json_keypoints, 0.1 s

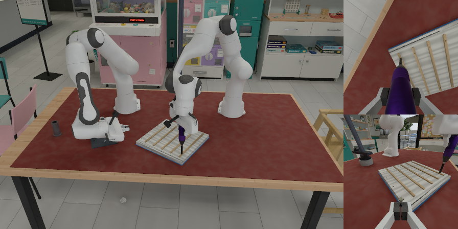R 454 -271 109, -41 90 -16, 91 42 0, 2. L 558 41 177, 2 -3 -100, -81 -59 1, 35. Camera 1731 66 973, -86 -6 -51, -7 100 0
{"right": {"points": [503.8, -378.7, 127.5, 444.5, -275.5, 108.8, 464.2, -266.5, 108.8]}, "left": {"points": [556.2, 45.5, 297.3, 535.9, 25.2, 177.5, 580.7, 57.8, 177.2]}}

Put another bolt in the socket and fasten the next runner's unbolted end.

{"right": {"points": [503.8, -378.7, 127.4, 445.3, -275.2, 108.7, 463.4, -266.8, 108.7]}, "left": {"points": [555.0, 45.5, 296.3, 538.8, 28.0, 176.5, 575.7, 54.8, 176.3]}}
